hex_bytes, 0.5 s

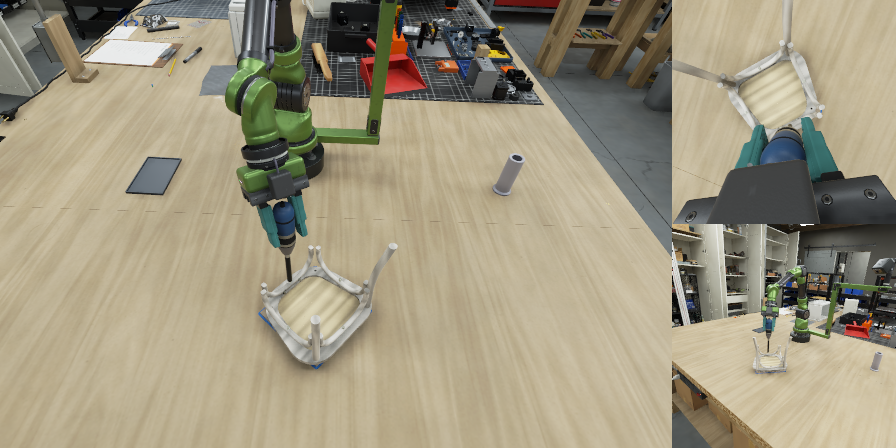R -65 459 401, 20 92 -33, -87 1 -50, 39. Camera 656, 3 73 68, 100 -3 0

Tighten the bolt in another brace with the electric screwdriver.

7F17FF826800800800B07
